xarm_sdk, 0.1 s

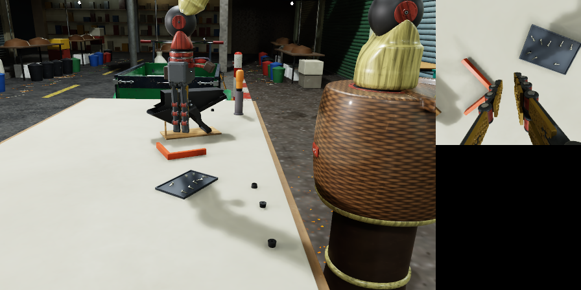R 588 -1 133, 0 -1 -100, 19 98 -1, 21. Base. Camera 467 990 400, 2 -95 -31, -100 -2 1
arm.set_servo_cartesian([587.8, -0.9, 133.3, -179.3, 0.0, 168.8])
arm.set_gripper_position(138)
base.move(0.0, 0.0, 0.0)

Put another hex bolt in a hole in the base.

arm.set_servo_cartesian([580.7, 48.9, 109.6, -179.8, 0.3, 156.8])
arm.set_gripper_position(75)
